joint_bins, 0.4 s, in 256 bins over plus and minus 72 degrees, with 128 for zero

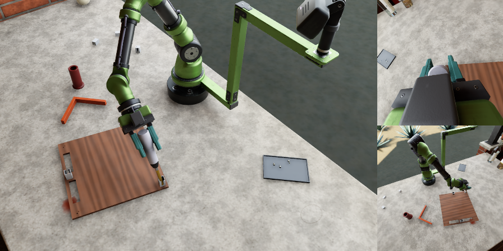R joints 20 24 43 119 53 43 -123, 354 278 162, 8 80 -59, 98 -16 -9, 39. Camera 659 857 970, -41 -54 -74, -79 61 0

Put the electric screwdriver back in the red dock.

128 127 128 128 127 129 128 79
